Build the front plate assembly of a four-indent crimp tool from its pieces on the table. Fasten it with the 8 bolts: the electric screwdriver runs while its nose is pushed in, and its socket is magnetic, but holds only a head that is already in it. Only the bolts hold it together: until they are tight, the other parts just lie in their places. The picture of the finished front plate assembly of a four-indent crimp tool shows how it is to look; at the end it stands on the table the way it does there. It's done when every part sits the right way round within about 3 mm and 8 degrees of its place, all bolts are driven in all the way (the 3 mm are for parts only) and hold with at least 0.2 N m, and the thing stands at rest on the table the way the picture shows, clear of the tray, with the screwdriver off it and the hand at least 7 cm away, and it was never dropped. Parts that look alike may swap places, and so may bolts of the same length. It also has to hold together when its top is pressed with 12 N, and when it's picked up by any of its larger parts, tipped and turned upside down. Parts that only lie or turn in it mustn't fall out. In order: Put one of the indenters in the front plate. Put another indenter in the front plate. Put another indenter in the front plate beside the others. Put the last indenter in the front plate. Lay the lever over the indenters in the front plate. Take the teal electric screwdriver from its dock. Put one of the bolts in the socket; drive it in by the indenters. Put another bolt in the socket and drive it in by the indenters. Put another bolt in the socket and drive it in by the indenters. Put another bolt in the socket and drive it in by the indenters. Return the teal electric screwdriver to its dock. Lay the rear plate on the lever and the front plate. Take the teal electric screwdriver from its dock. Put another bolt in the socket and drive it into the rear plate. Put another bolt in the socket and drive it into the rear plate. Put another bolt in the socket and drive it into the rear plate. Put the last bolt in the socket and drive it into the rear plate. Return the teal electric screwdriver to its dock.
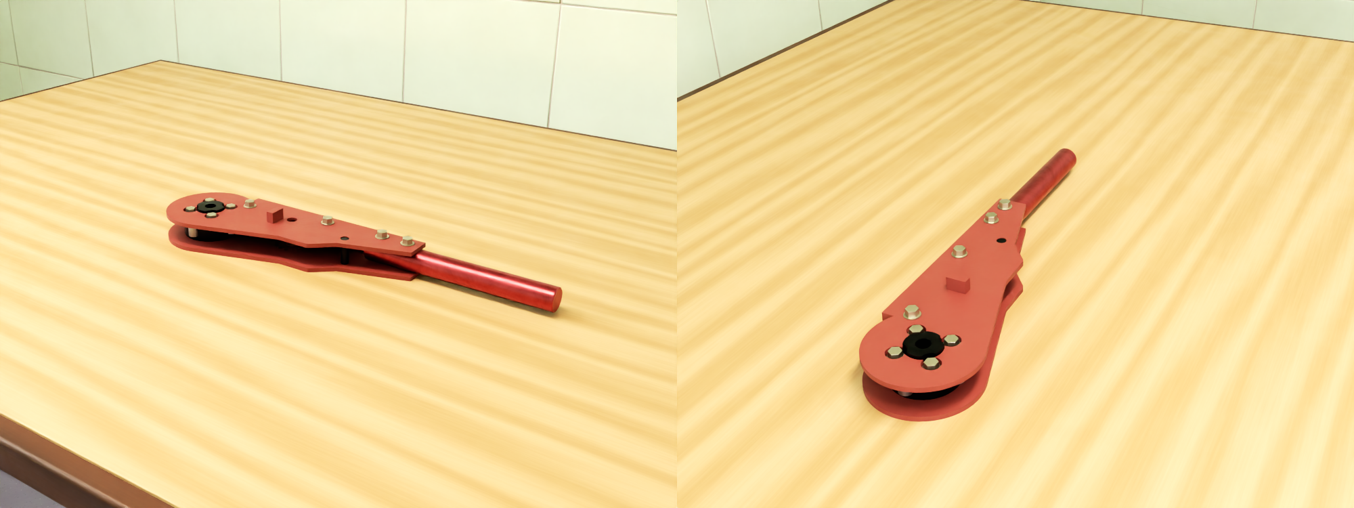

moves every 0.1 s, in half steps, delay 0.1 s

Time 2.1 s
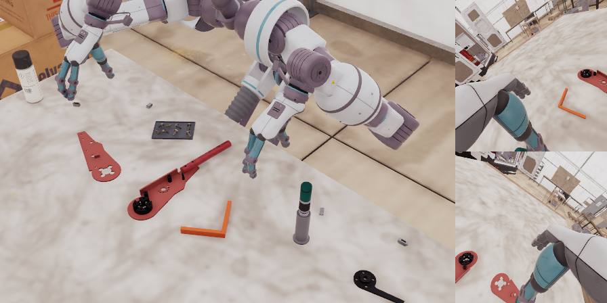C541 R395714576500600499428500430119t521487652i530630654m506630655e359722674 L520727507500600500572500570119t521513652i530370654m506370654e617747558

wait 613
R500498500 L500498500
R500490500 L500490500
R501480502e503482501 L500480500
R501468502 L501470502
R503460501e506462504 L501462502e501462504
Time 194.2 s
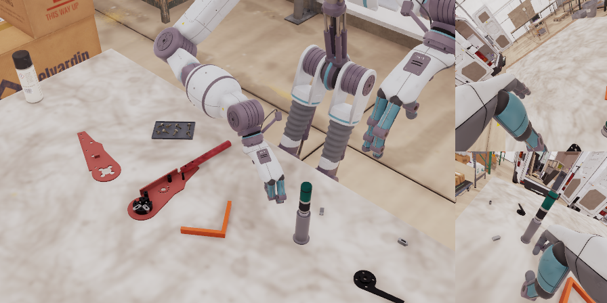C541 R532782525509600501537497407026t524526633i525590635m509554593e453728641 L575661451500600500572500570119t521514652i530370654m506370654e681667509

R606500496498460505500
R605500494498460505500
R605500494496460506500
R595508498497464503500
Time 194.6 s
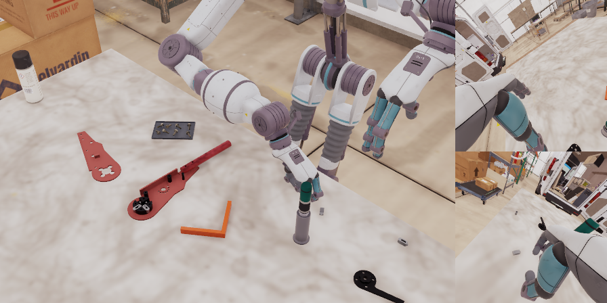C541 R553782525504600500562498421026t524526633i525591635m509554593e460727627 L575661451500600500572500570119t521514652i530370654m506370654e681667509

R570526499497474503500e532498456
R544542498498484501500
R519544499
R506534500
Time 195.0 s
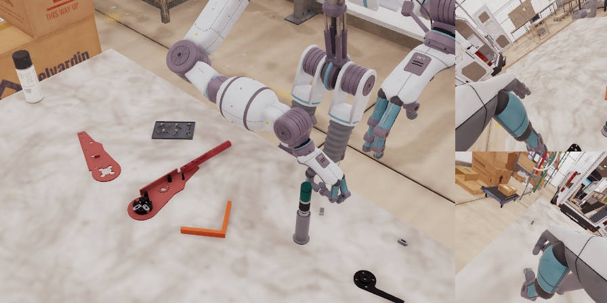C541 R566788524501600499574498433026t524526633i525591635m509554593e466728621 L575661451500600500572500570119t521514652i530370654m506370654e681667509

R498516501500500500500
hold
R500500500
hold
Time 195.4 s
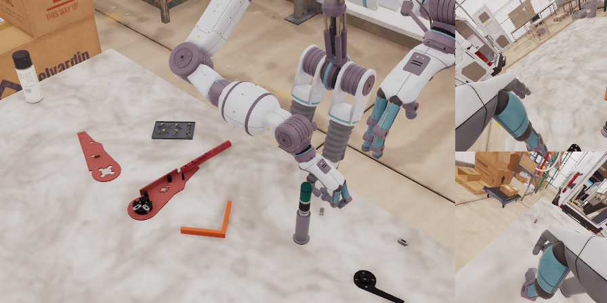C541 R566791524502600499574498433026t524526633i525591635m509554593e466728621 L575661451500600500572500570119t521513652i530370654m506370654e681667509

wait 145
R499500498500496500500
R497500497500490500500
R495500491500480500500
R494502489500472500500
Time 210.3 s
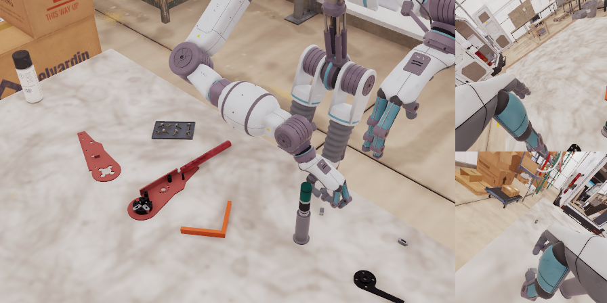C541 R566791524501600499577498436026t524526633i525591635m509554593e465726619 L575661451500600500572500570119t521513652i530370654m506370654e681667509

R493502488500468500500
R491502488502466499500
R489502487502466499500
R491502486502466499500
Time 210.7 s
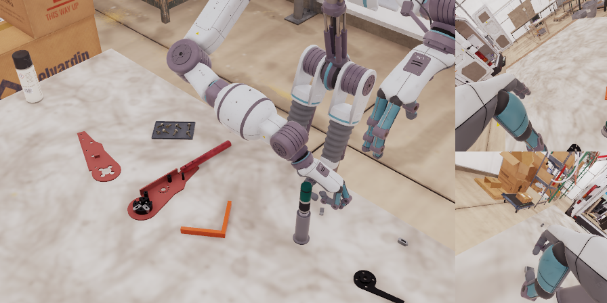C541 R564792521502600499590498456026t524526633i525591635m509554593e465720613 L575661451500600500572500570119t521513652i530370654m506370654e681667509

R494502489502470499500e510482470
R494500489500476500500
R495498491500484500500
hold
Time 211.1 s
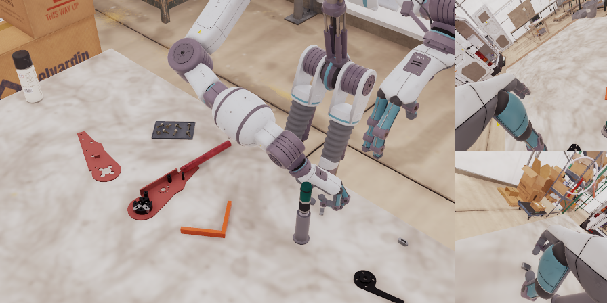C541 R563792519502600500597498474026t524526633i525591635m509554593e467718608 L575661451500600500572500570119t521514652i530370654m506370654e681667509

R500500500
hold
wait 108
R498500501
R493506505
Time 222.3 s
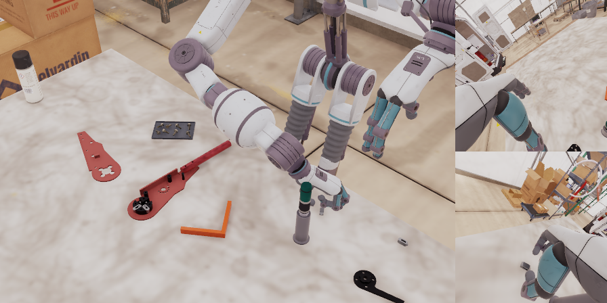C541 R563792519502600500597498476026t524526633i525591635m509554593e467718608 L575661451500600500572500570119t521513652i530370654m506370654e681668509

R488514509
R486524509
R490528508
R495526504
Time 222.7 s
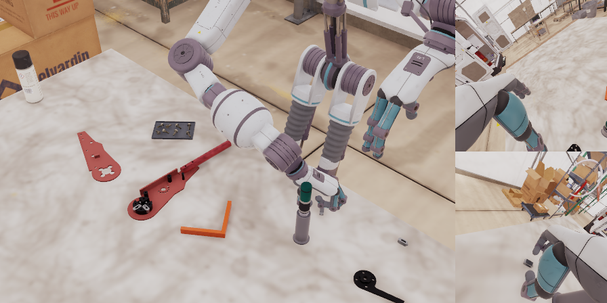C541 R560795520502600500597498476026t524526633i525591635m509554593e467720610 L575661451500600500572500570119t521513652i530370654m506370654e681668509

R498522501
R500514500
hold
R498502501
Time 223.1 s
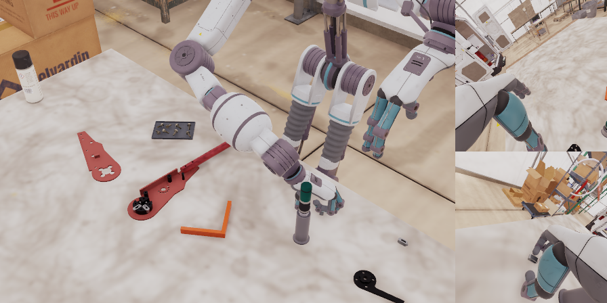C541 R560799521502600500597498476026t524526633i525591635m509554593e468721611 L575661451500600500572500570119t521513652i530370654m506370654e681668509

R494500500
R490498502
R489496504
R489496504
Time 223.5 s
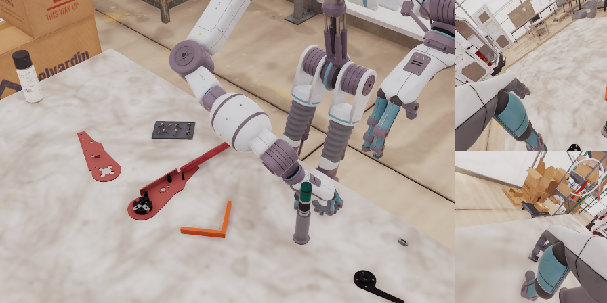C541 R559799521502600500597498476026t524526633i525591635m509554593e467721612 L575661451500600500572500570119t521513652i530370654m506370654e681668509

R491496504
R490496502
R490496502
R492496501
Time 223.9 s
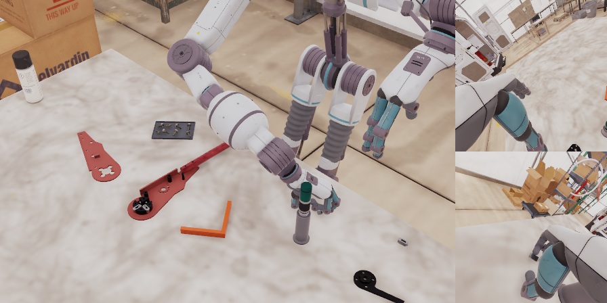C541 R557798522502600500597498476026t524526633i525591635m509554593e465721613 L575661451500600500572500570119t521513652i530370654m506370654e681668509

R493496503
R493498503
R493498503
R498492501i500499500e494490496
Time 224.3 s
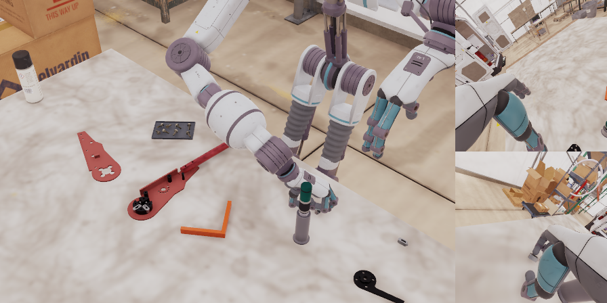C541 R555797522502600500597498476027t524526633i525591635m509554593e464720614 L575661451500600500572500570119t521513652i530370654m506370654e681668509

R503484497t500501500
R509482490500502500500t500504500i500496500
R510486488499506498500t500502500i500498500m500500499
R511492485499508498500t500504499i500496499m500500496
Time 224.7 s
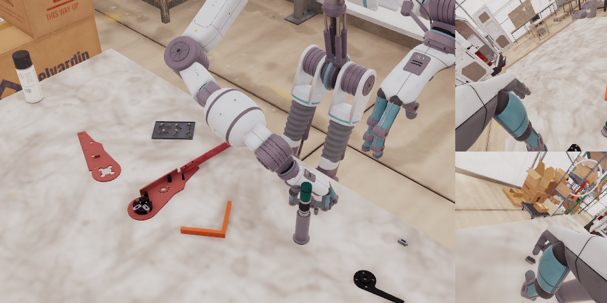C541 R556795521502600500597498475025t524527633i525589635m509554593e464718612 L575661451500600500572500570119t521513652i530370654m506370654e681667509

R508494486499508498500t500504499i500496499m500499496
R508494486499506498500t500504499i501496498m500500496
R505496490500506500500t500504500i500496499m500500496
R503496492500504500500t500504499i500497499m500500496
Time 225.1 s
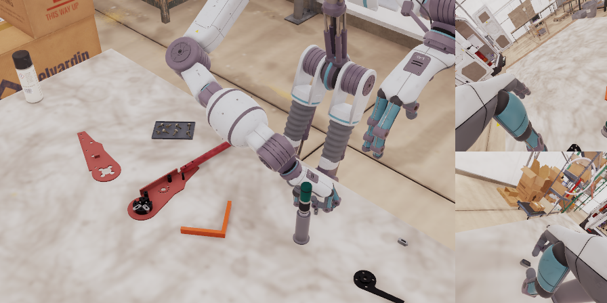C541 R558793518503600500595497470017t524532632i526584634m509554589e465719611 L575661451500600500572500570119t521513652i530370654m506370654e681668509

Rt500503500i500497500m500500496
Rt500503500i500497500m500500496
Rt500503500i500497500m500500496
Rt500503500i500497500m500500496
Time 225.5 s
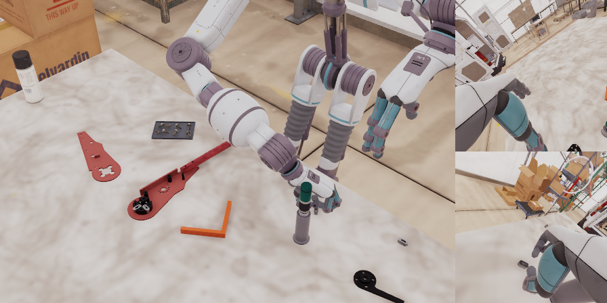C541 R558793518503600500595497468011t525536632i526580633m509554583e465719611 L575661451500600500572500570119t521513652i530370654m506370654e681668509

Rt500503499i500497500m500501497
Rt500503500i500497500m500501498
Rt499497502i499503502m500500513
hold
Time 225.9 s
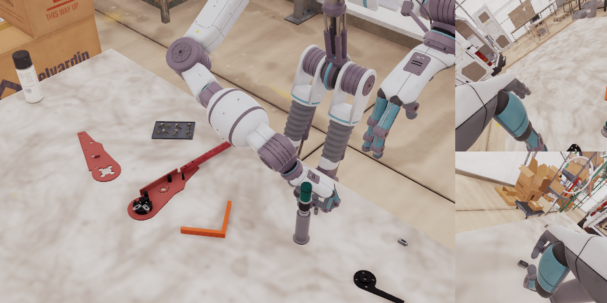C541 R558793518503600500595497468006t525540632i527577634m509555580e465719611 L575661451500600500572500570119t521514652i530370654m506370654e681668509

hold
Rt500499500i500501500
hold
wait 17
R501502502506500498500
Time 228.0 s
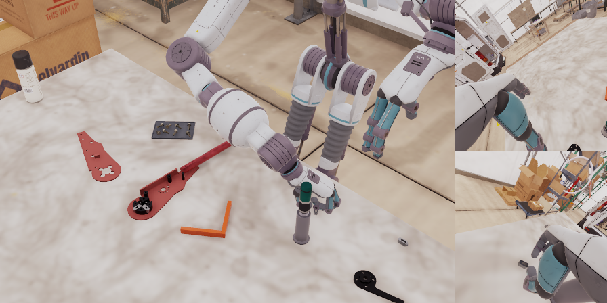C541 R558793518503600500595497468011t524536633i526581635m509554593e465719611 L575661451500600500572500570119t521514652i530370654m506370654e681668509

R503506503515500494500
R504510505524500491500
R505512507531500491500
R505514507529500491500
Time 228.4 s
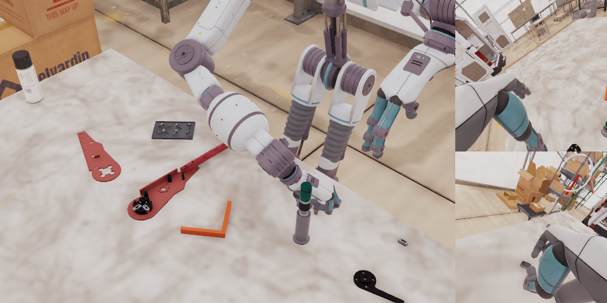C541 R558794519508599511595496468011t524536633i526581635m509554593e467719610 L575661451500600500572500570119t521514652i530370654m506370654e681667509

R504518505521500494500
R503518503511500496500
R501516502
R498512501
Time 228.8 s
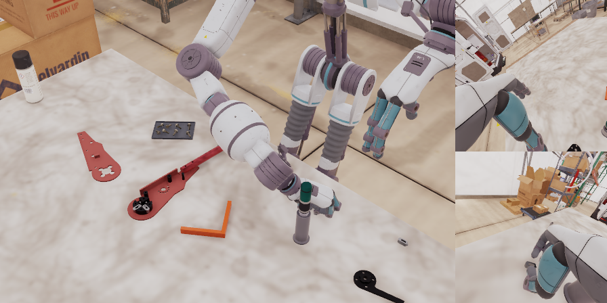C541 R559798521512596524595497468011t524536633i526581635m509554593e473722607 L575661451500600500572500570119t521513652i530370654m506370654e681667509

Re499496496
hold
hold
Rt500501500i500499500
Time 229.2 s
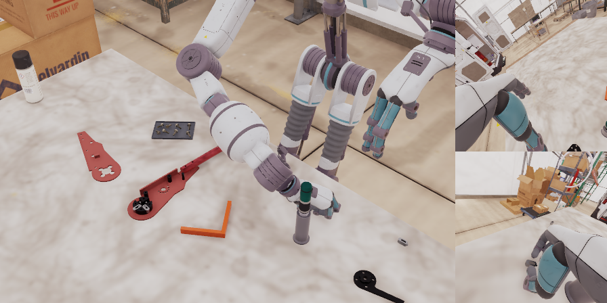C541 R559799521512596524595497468011t524536633i526581635m509554593e473721606 L575661451500600500572500570119t521513652i530370654m506370654e681668509

R501500502t500504500i500496500
Rt500505500i500495500
Ri500495500
Ri500495500
Rt500502500i501495500
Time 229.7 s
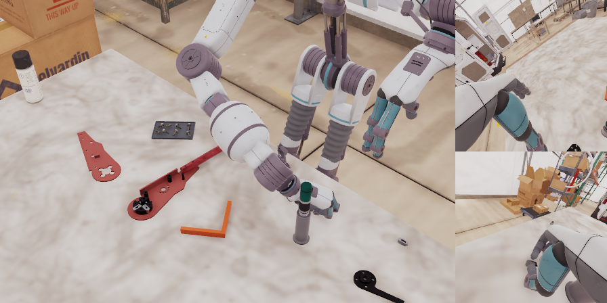C541 R559799521512596524595497468004t524541633i526576635m509554593e473721606 L575661451500600500572500570119t521514652i530370654m506370654e681668509

Rt500502500i501495500
Rt500503500i501495500
Rt500499500i500495500
Rt500500499i500499499
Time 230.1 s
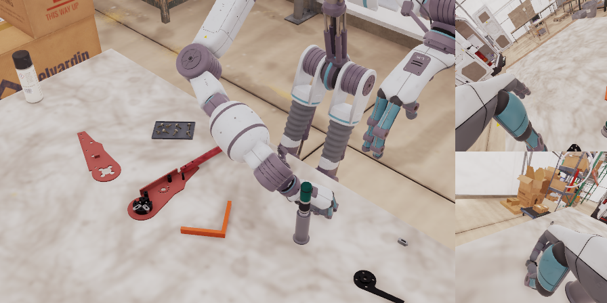C541 R559799521512596524595497468000t524542634i527570636m509554593e473721606 L575661451500600500572500570119t521513652i530370654m506370654e681668509

Rt500503498i500498498m500500498
Rt501506497i501497497m500499496
hold
Rt501506498i501495498m500500496
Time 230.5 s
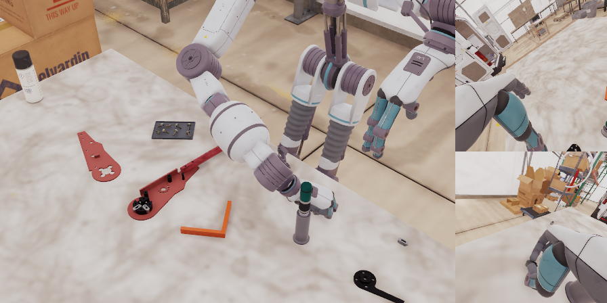C541 R559799521512596524595497468000t524542633i527570635m509554591e473721606 L575661451500600500572500570119t521513652i530370654m506370654e681668509

Rm500500496
Rm500500496
Rm500500496
Rm500500496
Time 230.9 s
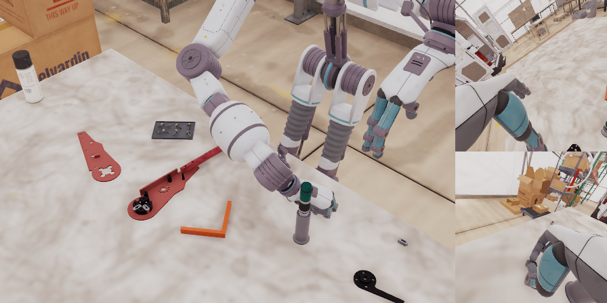C541 R559798521512596524595497468000t524543633i527570635m509554586e473721606 L575661451500600500572500570119t521514652i530370654m506370654e681668509

Rm500500496
Rm500500496
Rm500501497
hold
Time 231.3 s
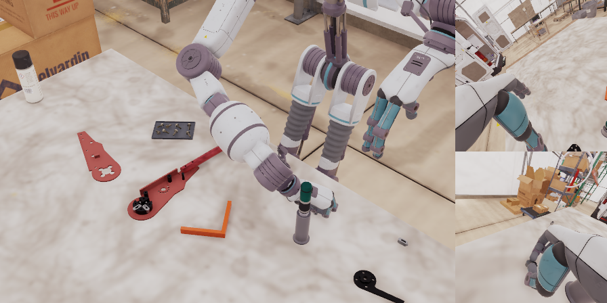C541 R559798521512596524595497468000t524543633i527570635m509554581e473721606 L575661451500600500572500570119t521513652i530370654m506370654e681668509

Rm500502499
hold
Rm500501499
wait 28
R500498500
R500486500
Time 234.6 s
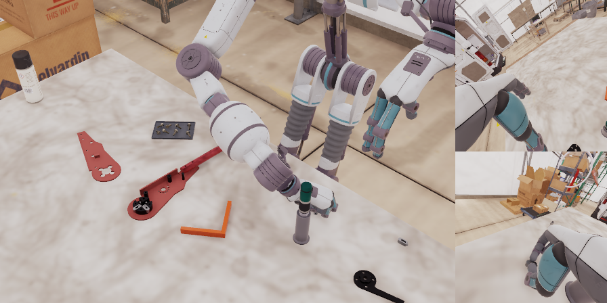C541 R559798521512596524595497468000t524543633i527570635m509556578e473721606 L575661451500600500572500570119t521514652i530370654m506370654e681668509

R500468500i501494497
R500444500t501505498
R496426506
R478418521500504500500e449462517
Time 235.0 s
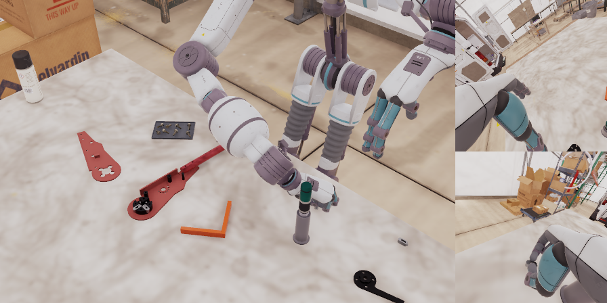C541 R559788521511596524595497468000t524543633i527569635m509556578e469718606 L575661451500600500572500570119t521513652i530370654m506370654e681668509

R458426542502506499500
R439450564502508499500
R427474579501510497500e419490586
R417490581501512497500
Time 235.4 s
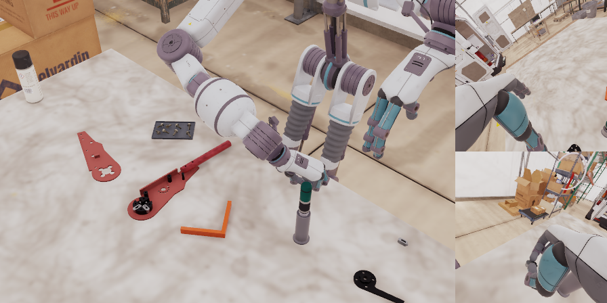C541 R550777530512597523593497463000t524543633i527569635m509556578e458713613 L575661451500600500572500570119t521513652i530370654m506370654e681668509

R413494576502514499500
R410496566502514499500e439486598
R404496556502514499500
R399498545502514499500
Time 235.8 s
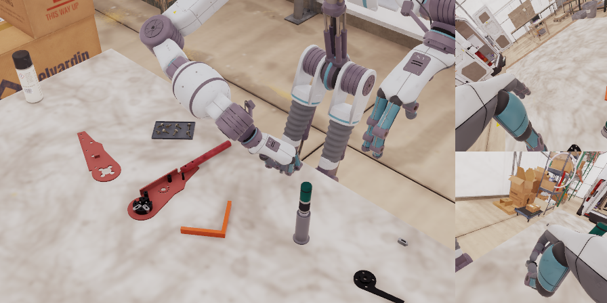C541 R530776546515597521588496453000t524543633i527569635m509556578e440710639 L575661451500600500572500570119t521514652i530370654m506370654e681668509

R396500537502514499500
R393500528502516499500e466480573
R387500519502516499500
R387502517502516499500
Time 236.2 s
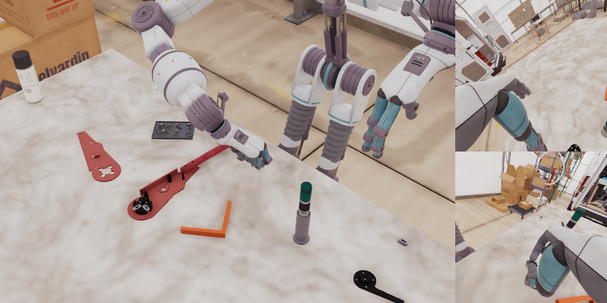C541 R508775552518596520583496444000t524543633i527569635m509556578e433706655 L575661451500600500572500570119t521514652i530370654m506370654e681668509

R389504517502516499500
R389504512501516502500e482480549
R389504506501514502500
R386506498501516502500
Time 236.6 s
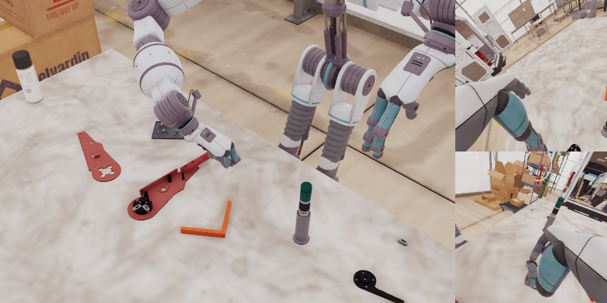C541 R485776554520596518576496435000t524543633i527569635m509556578e429703665 L575661451500600500572500570119t521514652i530370654m506370654e681668509

R389510491500516500500
R390510482500516500500e493492505
R392510475500514500500
R394510468501514502500
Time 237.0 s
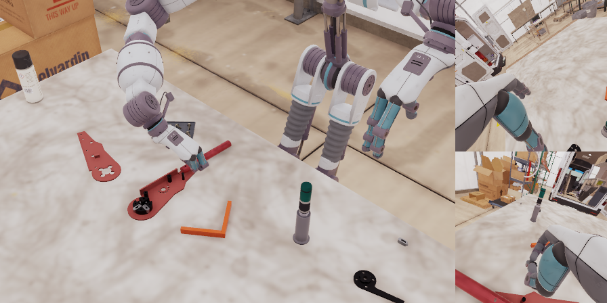C541 R465778551522596516569496428000t524543633i527569635m509556578e429702668 L575661451500600500572500570119t521514652i530370654m506370654e681668509

R396510458501514502500e504496464
R403512447499514503500
R406516439499512503500
R414518436501510502500e517500425
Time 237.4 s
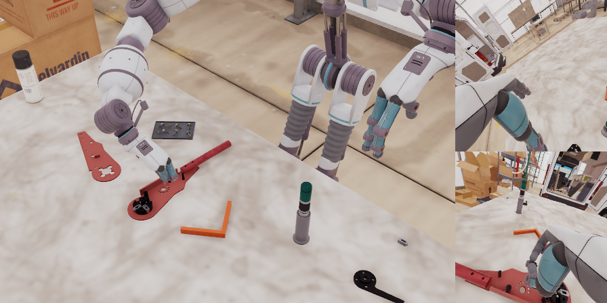C541 R442781540524596513561496421000t524543633i527569635m509556578e430703657 L575661451500600500572500570119t521513652i530370654m506370654e681667509

R424520441501510502500
R448530458499508503500
R473544478
R491544493
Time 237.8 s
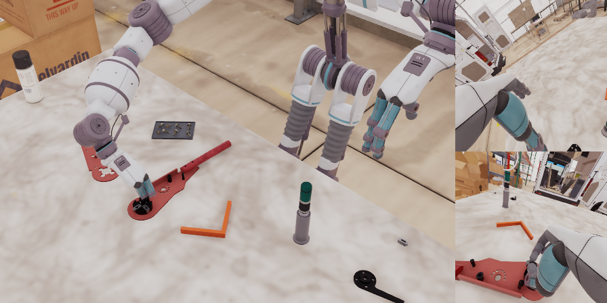C541 R431787532525596512557496418000t524543633i527569635m509556578e435705644 L575661450500600500572500570119t521513652i530370654m506370654e681667509

R501534497
R502518499
R502506499
hold
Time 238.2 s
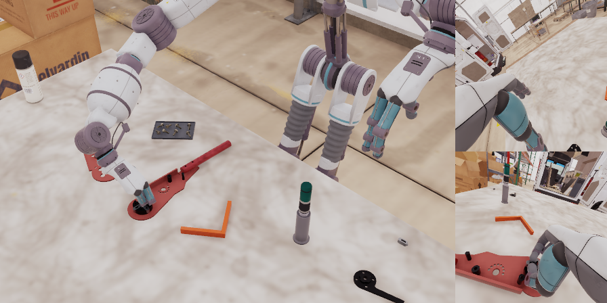C541 R431791531524596512557496418000t524543633i527569635m509556578e436707643 L575661451500600500572500570119t521514652i530370654m506370654e681668509

hold
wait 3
R500500500
Rt501505499
hold
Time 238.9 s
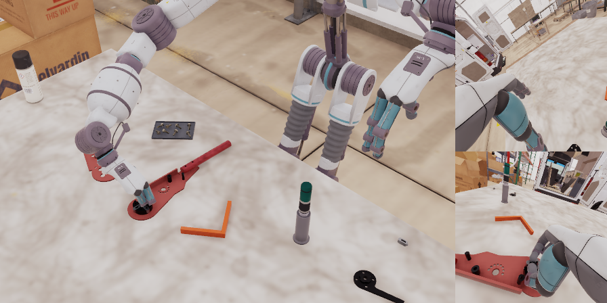C541 R431791531524596512557496418000t524543633i527569635m509556578e436707643 L575661451500600500572500570119t521513652i530370654m506370654e681668509

hold
Rt501505498
hold
hold
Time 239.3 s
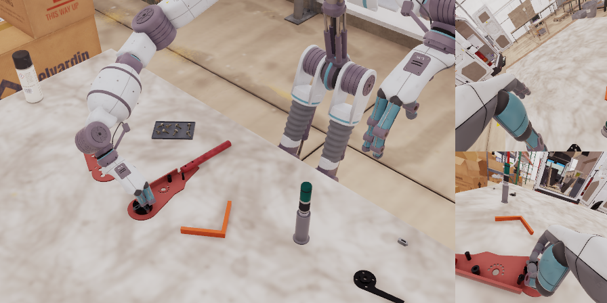C541 R431791531524596512557496418000t524543634i527569635m509556578e436707643 L575661451500600500572500570119t521514652i530370654m506370654e681668509

hold
hold
hold
hold
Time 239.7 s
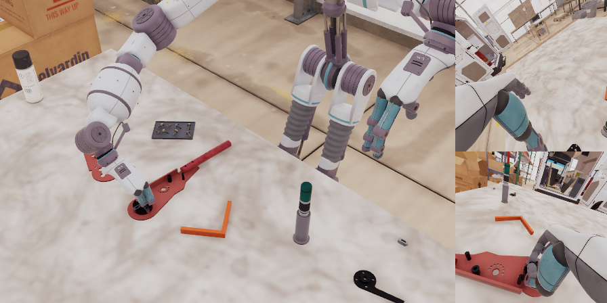C541 R431791531524596512557496418000t524543634i527569635m509556578e436707643 L575661451500600500572500570119t521513652i530370654m506370654e681668509

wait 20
Rt500505498
hold
hold
hold
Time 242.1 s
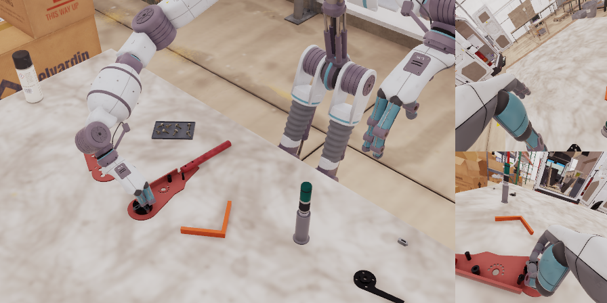C541 R431791531524596512557496418000t524543634i527569635m509556578e436707643 L575661451500600500572500570119t521513652i530370654m506370654e681668509

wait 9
R500502500500502500500
R500504504499506496500
R498508507498510494500
R498508507
hold
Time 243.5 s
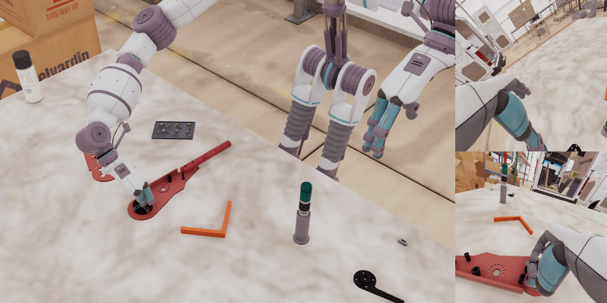C541 R431792532527596510553494415000t524543634i527569635m509556578e436708645 L575661451500600500572500570119t521513652i530370654m506370654e681668509

R501504502
hold
R500506500
R498504501
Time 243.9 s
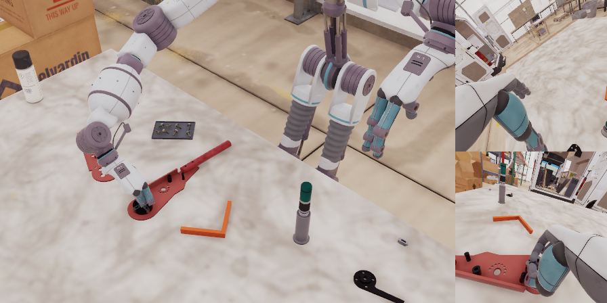C541 R431793532527596510553494415000t524543634i527569635m509556578e436708645 L575661451500600500572500570119t521513652i530370654m506370654e681668509

R499506503
hold
R499506503
R499506503
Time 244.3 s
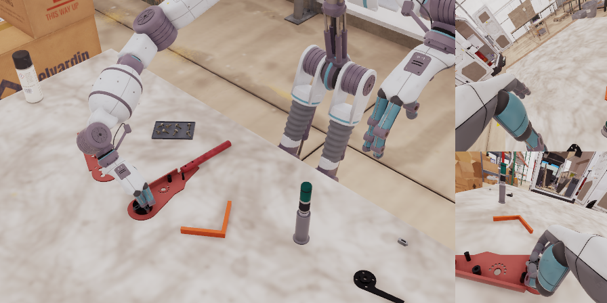C541 R431794532527596510553494415000t524543634i527569635m509556578e437709645 L575661451500600500572500570119t521514652i530370654m506370654e681668509

hold
R500502504
R500504504e499496503
R500506504
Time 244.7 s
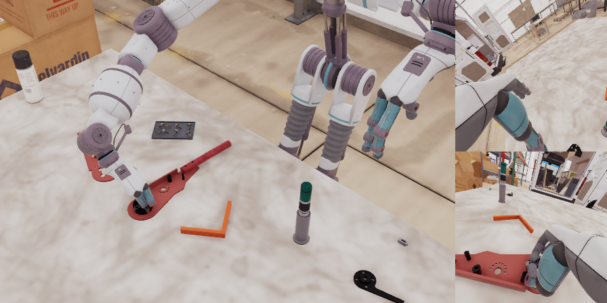C541 R431794532527596510553494415000t524543633i527570636m509556578e437709645 L575661451500600500572500570119t521513652i530370654m506370654e681668509

R500500500
R501500502
hold
hold
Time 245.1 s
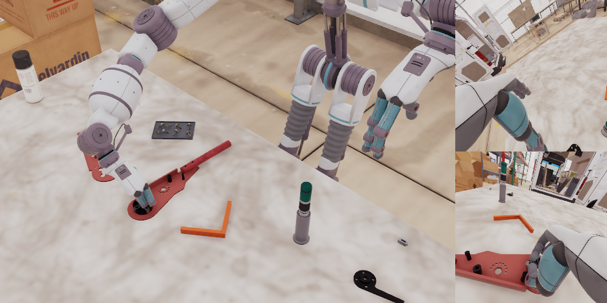C541 R431794533527596510553494415000t524543633i527570636m509556578e437708645 L575661451500600500572500570119t521513652i530370654m506370654e681668509

hold
hold
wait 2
R499502503497500499500
R500504504
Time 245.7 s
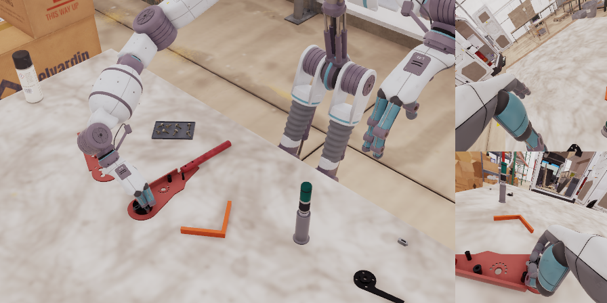C541 R431794533527596510553494415000t523543633i527570636m509556578e437708645 L575661451500600500572500570119t521514652i530370654m506370654e681668509

R501506504
R501508504
R501510504
R501500502
